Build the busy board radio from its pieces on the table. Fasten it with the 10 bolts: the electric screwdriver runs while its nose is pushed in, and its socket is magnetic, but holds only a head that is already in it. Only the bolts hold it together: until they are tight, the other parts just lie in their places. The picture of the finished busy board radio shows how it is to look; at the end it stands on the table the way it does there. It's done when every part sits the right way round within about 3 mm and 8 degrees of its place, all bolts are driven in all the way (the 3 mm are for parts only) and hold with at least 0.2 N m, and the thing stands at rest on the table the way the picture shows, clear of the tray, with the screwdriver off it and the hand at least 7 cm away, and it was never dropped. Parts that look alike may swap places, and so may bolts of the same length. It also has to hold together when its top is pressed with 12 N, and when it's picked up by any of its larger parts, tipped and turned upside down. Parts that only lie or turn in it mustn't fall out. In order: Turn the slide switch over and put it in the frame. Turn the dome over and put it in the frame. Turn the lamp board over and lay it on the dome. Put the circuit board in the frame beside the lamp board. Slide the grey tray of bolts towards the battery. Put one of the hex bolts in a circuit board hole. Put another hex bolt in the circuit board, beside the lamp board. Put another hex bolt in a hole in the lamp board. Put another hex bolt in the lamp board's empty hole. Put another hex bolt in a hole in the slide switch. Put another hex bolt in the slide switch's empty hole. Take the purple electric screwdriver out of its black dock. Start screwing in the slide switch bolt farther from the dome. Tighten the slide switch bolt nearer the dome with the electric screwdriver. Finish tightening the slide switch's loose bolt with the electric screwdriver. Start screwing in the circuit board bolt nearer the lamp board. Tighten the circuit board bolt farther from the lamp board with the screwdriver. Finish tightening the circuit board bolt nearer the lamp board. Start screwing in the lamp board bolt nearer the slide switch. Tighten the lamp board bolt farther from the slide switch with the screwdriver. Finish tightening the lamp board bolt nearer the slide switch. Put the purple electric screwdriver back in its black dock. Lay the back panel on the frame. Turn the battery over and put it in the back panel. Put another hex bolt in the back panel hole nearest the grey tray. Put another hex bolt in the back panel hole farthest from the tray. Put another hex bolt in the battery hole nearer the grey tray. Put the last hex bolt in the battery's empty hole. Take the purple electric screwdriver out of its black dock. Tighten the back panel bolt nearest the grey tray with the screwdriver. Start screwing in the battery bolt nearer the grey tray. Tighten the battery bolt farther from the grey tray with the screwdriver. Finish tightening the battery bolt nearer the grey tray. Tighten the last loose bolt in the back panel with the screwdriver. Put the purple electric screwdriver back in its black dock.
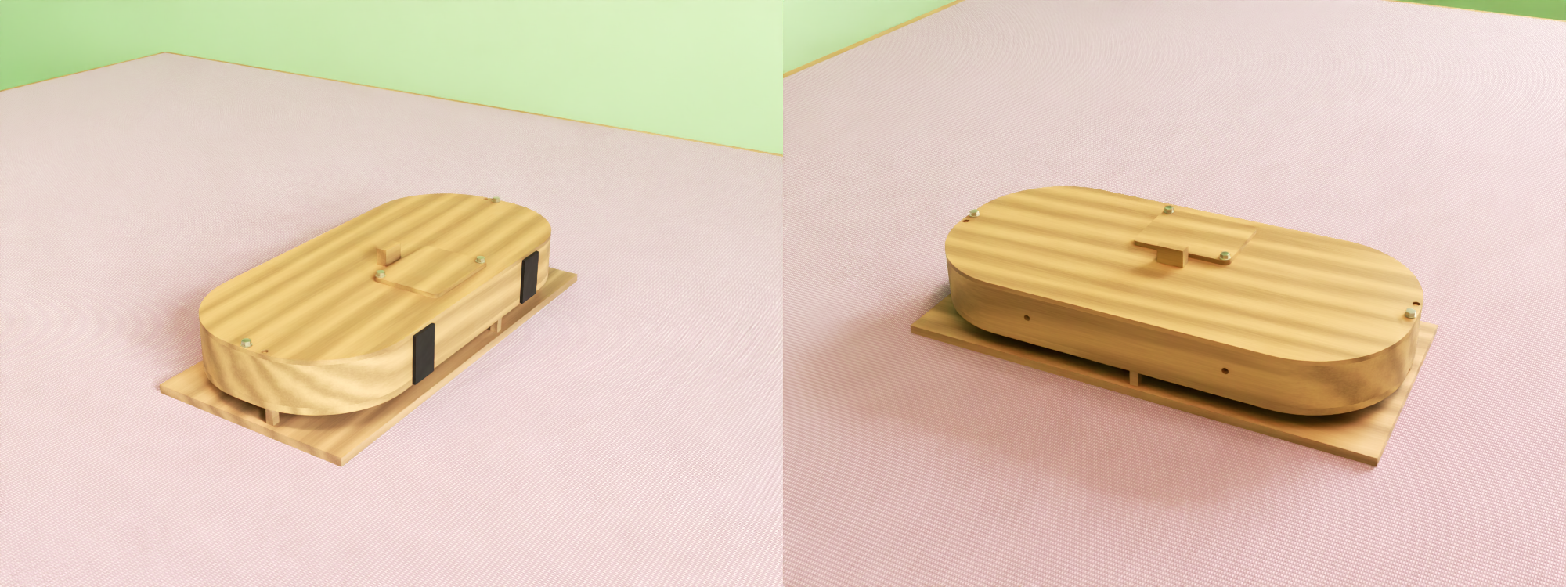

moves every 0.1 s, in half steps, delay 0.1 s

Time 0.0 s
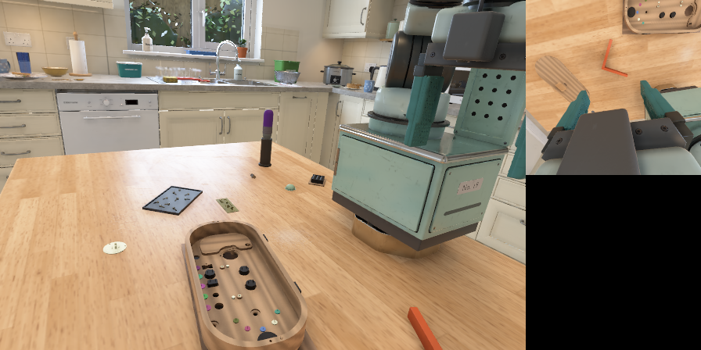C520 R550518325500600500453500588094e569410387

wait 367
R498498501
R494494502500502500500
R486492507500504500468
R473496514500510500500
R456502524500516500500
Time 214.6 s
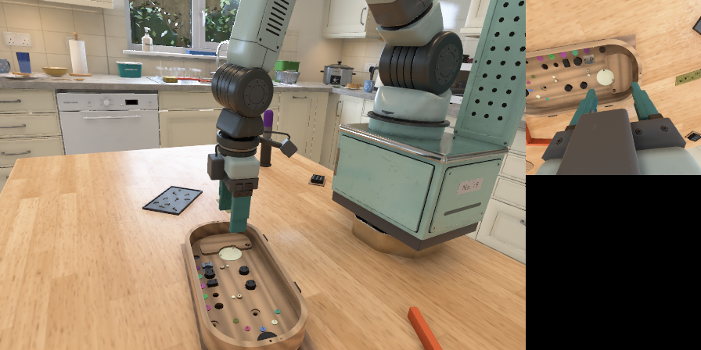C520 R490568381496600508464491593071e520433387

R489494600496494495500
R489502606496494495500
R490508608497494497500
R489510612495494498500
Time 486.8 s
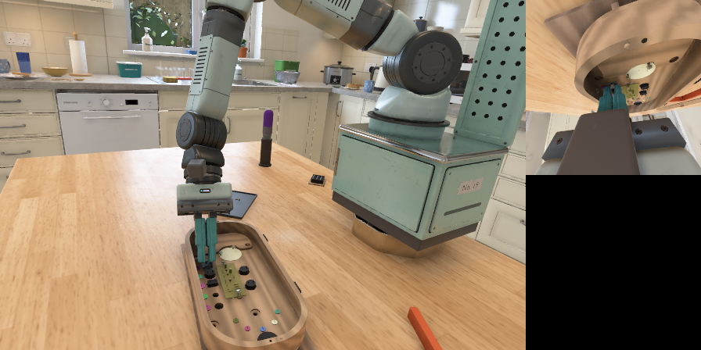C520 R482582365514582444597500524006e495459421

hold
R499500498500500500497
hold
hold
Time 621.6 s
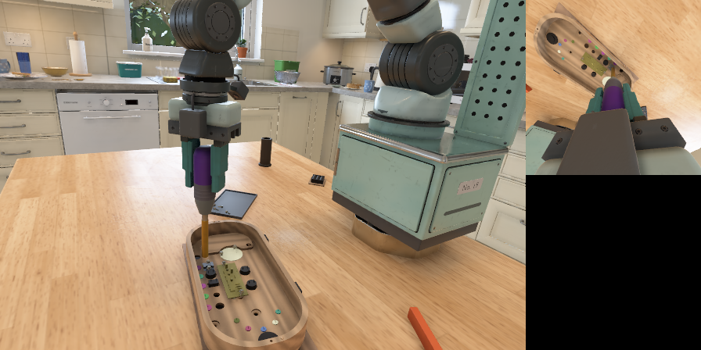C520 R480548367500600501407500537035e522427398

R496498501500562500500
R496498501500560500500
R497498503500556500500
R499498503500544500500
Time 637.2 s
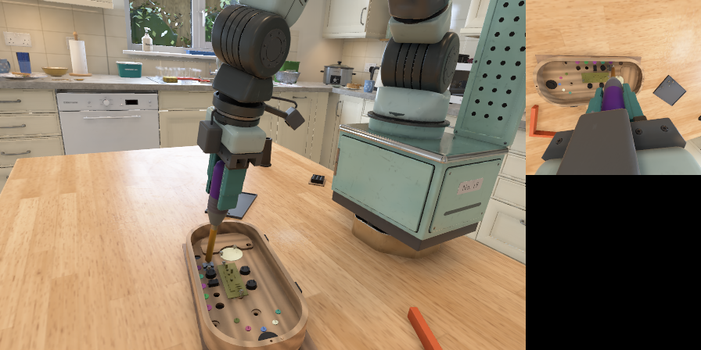C520 R487551363484598514449480583035e537426376

R500504500
R500504500
R502502499
hold
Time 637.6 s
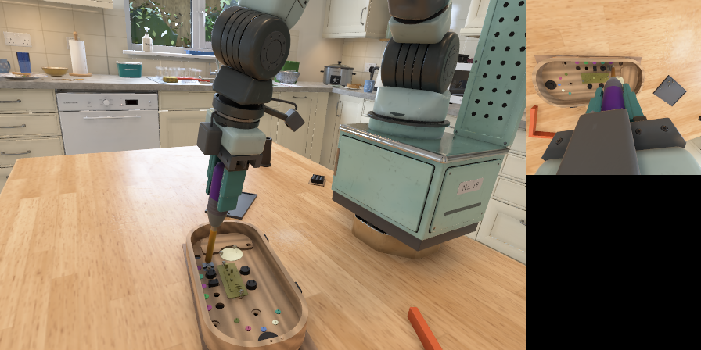C520 R487552363484598515449479583035e537427376

R502500499
hold
hold
R500500500499496498500
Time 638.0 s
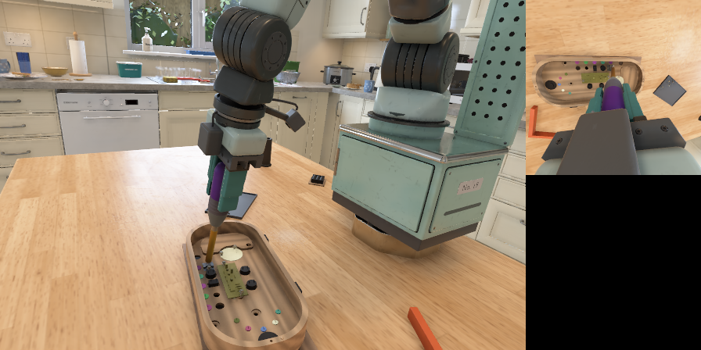C520 R487552363484598515449479583035e537427376

R500500500501484497500
R498500501504470494500
R495498504504464492500
R492498507500466489500
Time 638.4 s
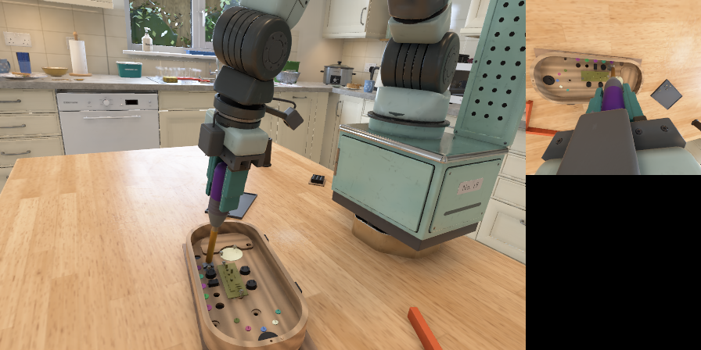C520 R487552363484598514439479577035e536427377

R489498510496466489500
R487498511495466487500
R487500511493464486500
R485500512493466486500
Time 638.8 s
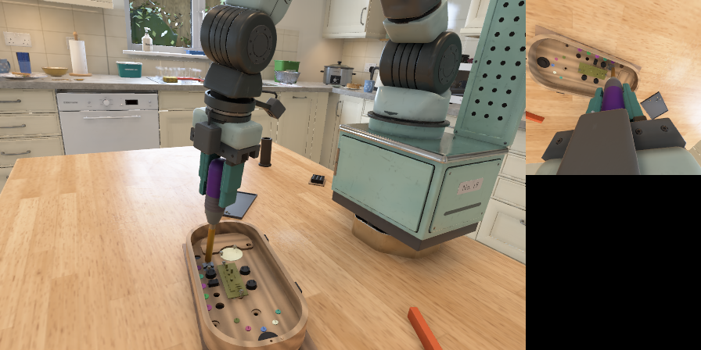C520 R485551365490599510421486559035e530426385

R485502512492466488500
R487502511492466490500
R491502510493464492500
R492502507496464495500
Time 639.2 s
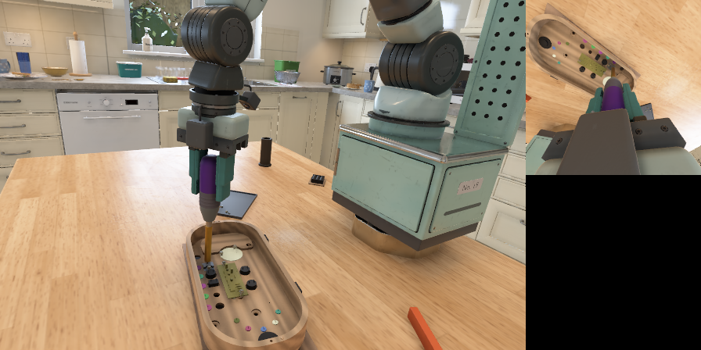C520 R482551367498600503408497538035e523427395

R497502503497462497500
R498500501499460498500
R500498500500460500500
R500500500500464500500
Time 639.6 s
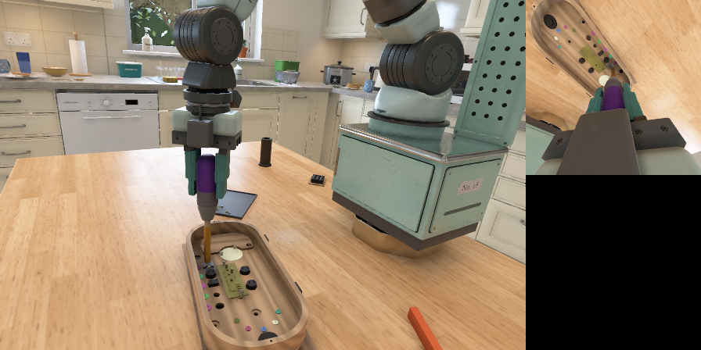C520 R481552368500600500401500512035e519428401

R501500502500478500500
R500500500
R500502500
hold
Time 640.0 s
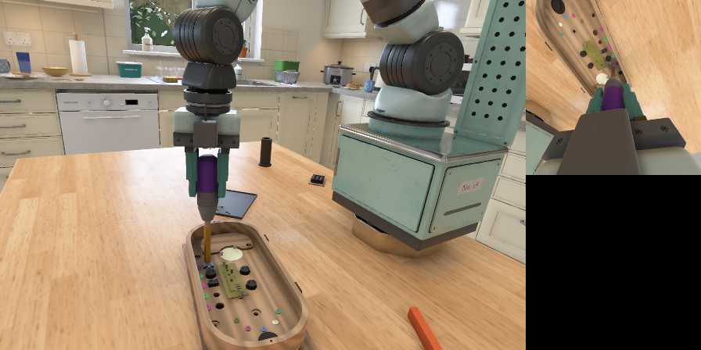C520 R481552368500600500400500494035e519429402

hold
hold
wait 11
R500504500
R500506500
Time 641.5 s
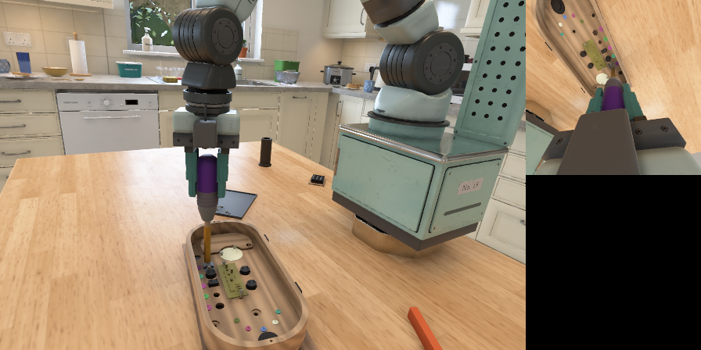C520 R481552368500600500400500494035e518429402

R500506500
R500506500
R500508500
hold
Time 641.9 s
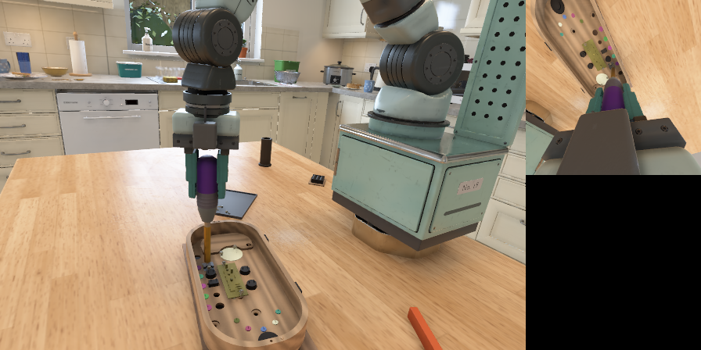C520 R481552368500600500400501494035e518429402

hold
R501508502
hold
hold
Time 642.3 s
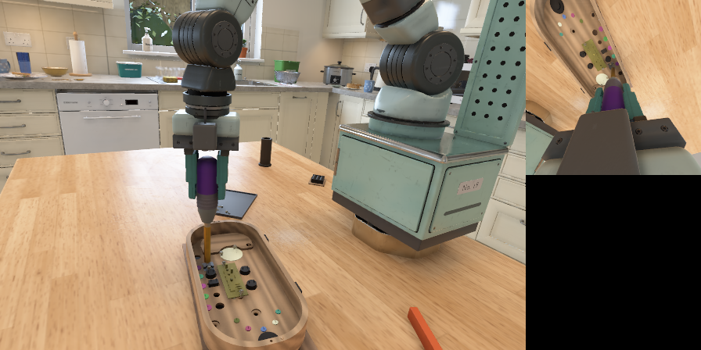C520 R481553368500600500400500494035e518429402

R500508500
hold
hold
R501508502
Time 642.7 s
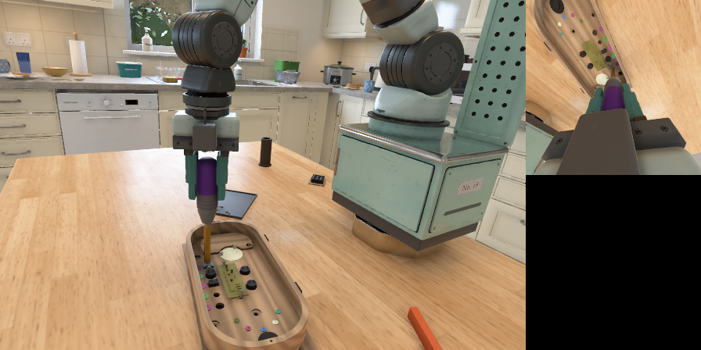C520 R481553368501600500400501494035e518430402

hold
hold
R502508499
hold
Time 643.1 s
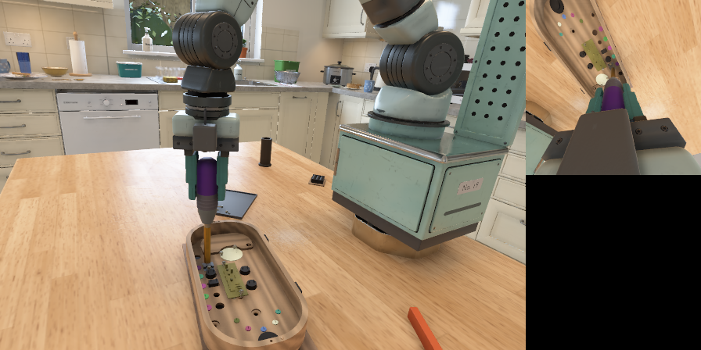C520 R481553368501600500400501494035e518430402

R500510500
hold
hold
hold
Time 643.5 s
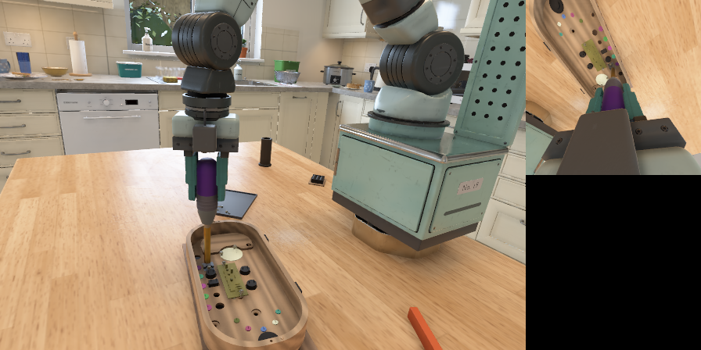C520 R481553368501600500400501494035e518430402

hold
hold
hold
hold
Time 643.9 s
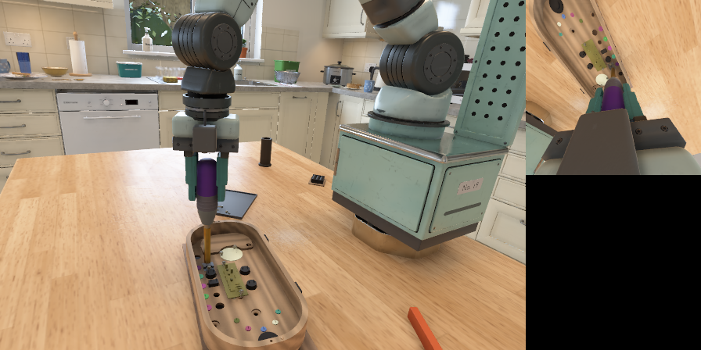C520 R481553368501600500400501494035e518430402

R501510502
hold
hold
R502508499
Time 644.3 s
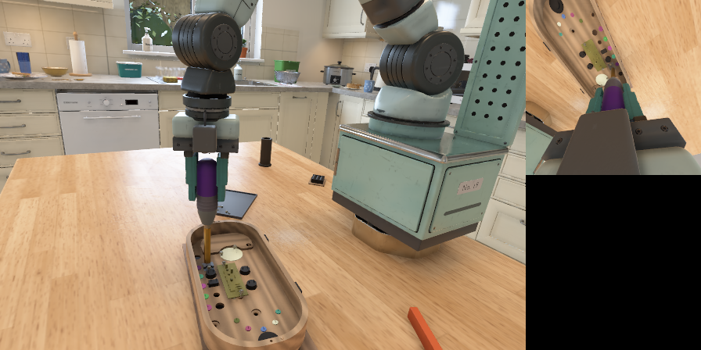C520 R481553368501600500400501494035e517430402

hold
hold
R501510502
hold
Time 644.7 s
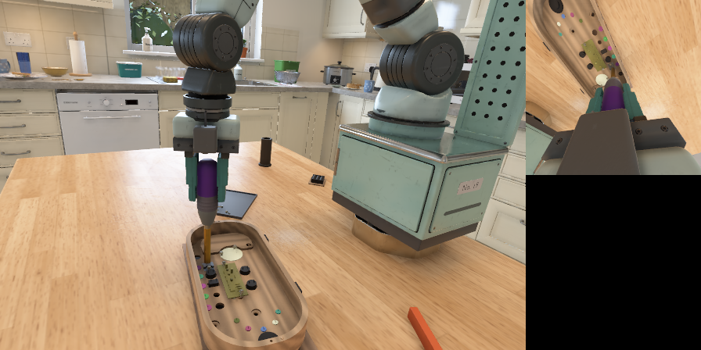C520 R481553368500600500400500494035e518430401

hold
hold
hold
hold
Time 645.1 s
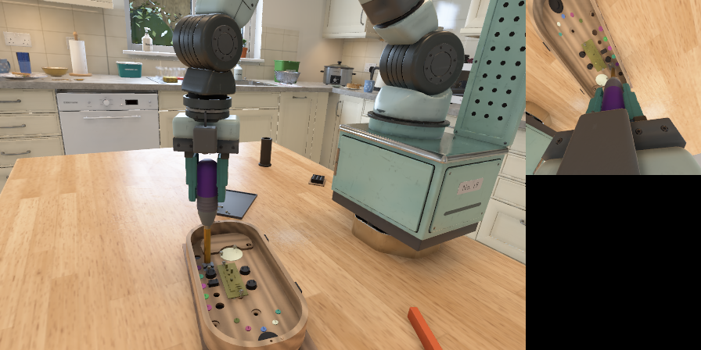C520 R481554368500600500400500494035e517430402

hold
hold
hold
R500510500
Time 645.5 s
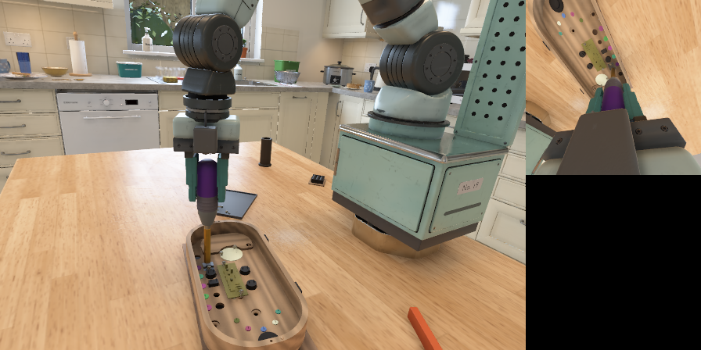C520 R481554369500600500400500493035e517430402

hold
hold
hold
hold
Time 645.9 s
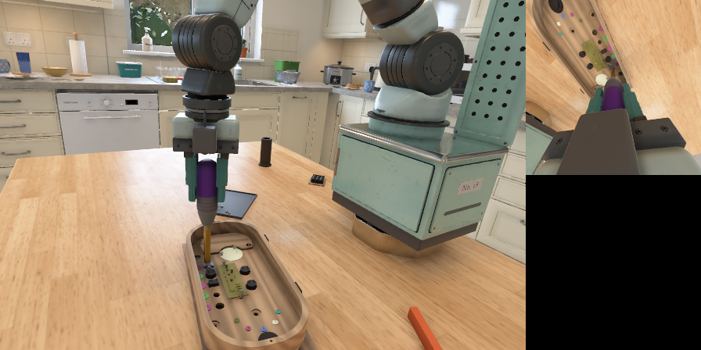C520 R481554368501600500400501494035e517430402

hold
hold
hold
hold
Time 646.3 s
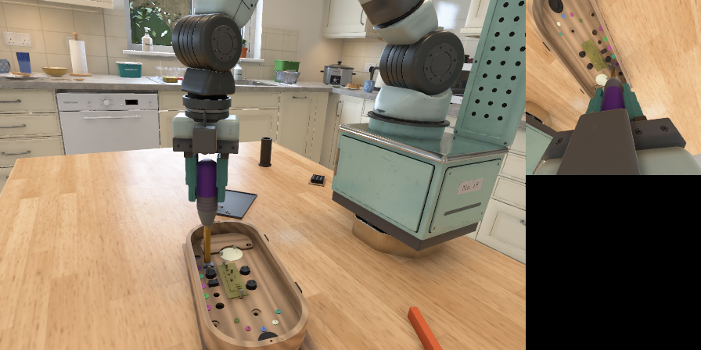C520 R481554368501600500400501494035e517430402

hold
hold
hold
hold
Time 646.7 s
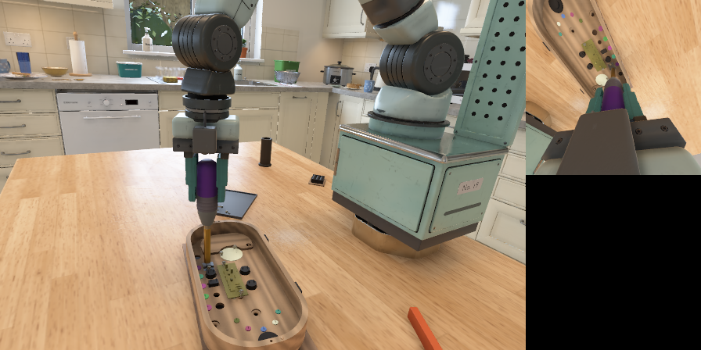C520 R481554368501600500400501494035e517430402

hold
hold
hold
hold
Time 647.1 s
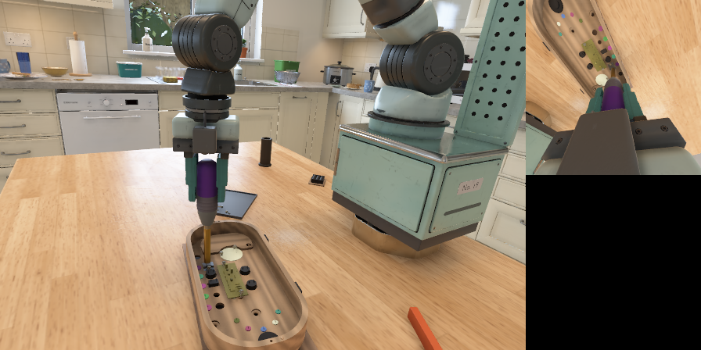C520 R481554368501600500400501494035e517430402

hold
hold
hold
hold
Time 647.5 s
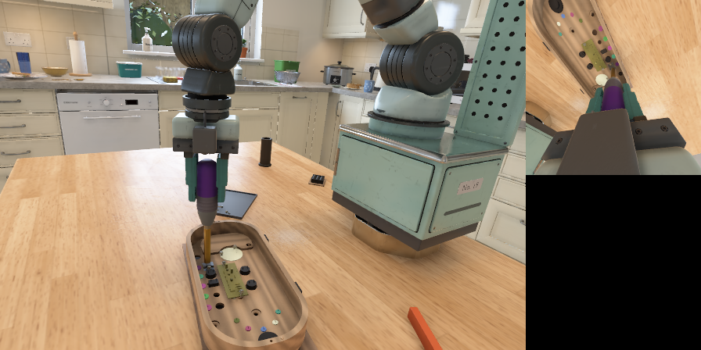C520 R481554368501600500400501494035e517430402

hold
hold
hold
R500508500
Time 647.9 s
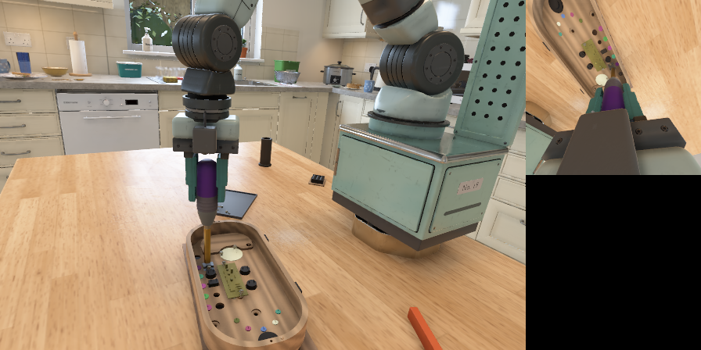C520 R481554368501600500400501494035e517430402

R498506501
R494504500501500496500
R487504498500500489500
R480506499501502485500
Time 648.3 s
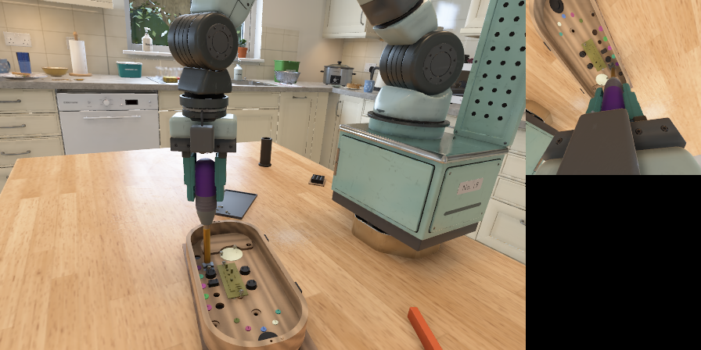C520 R480553368504600501400504494035e517431402

R476506498501502480500
R471508497502500476500
R468510499501500474500
R468510499501500472500
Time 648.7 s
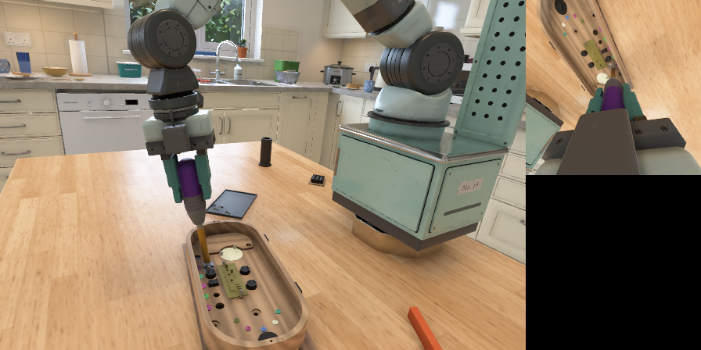C520 R475553368520598502402520494035e509438405

R468510499501502472500
R471508497502502476500
R476508498501500478500
R480504499499500485500
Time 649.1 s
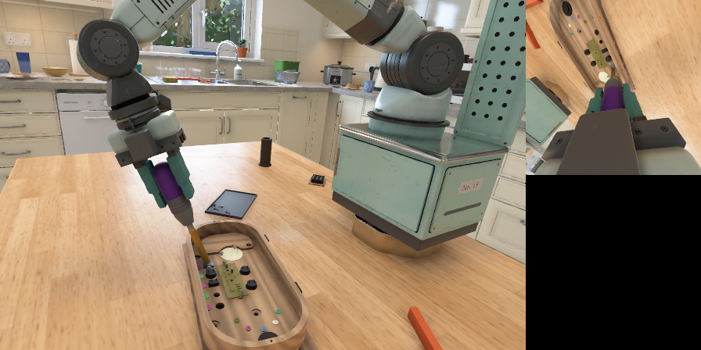C520 R469555368539592503408540495035e500451405

R487502498499500492500
R491498499501500496500
hold
R496492499
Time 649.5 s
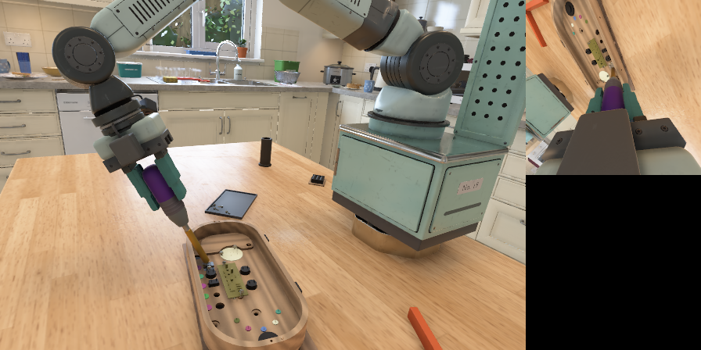C520 R466555367545589504411546495035e496459404

R493486498
R493484498
hold
hold
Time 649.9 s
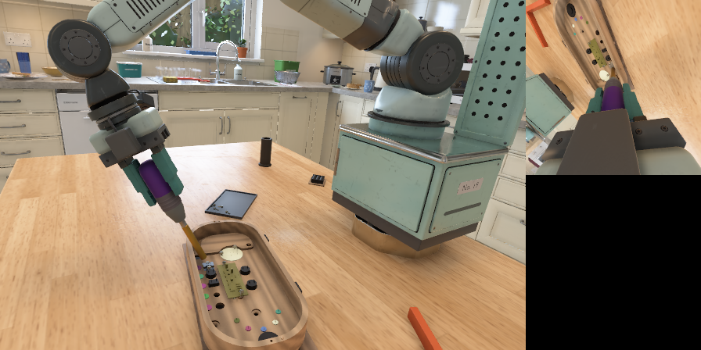C520 R465553367545589503411545495035e497458404

hold
hold
Re503496490
hold
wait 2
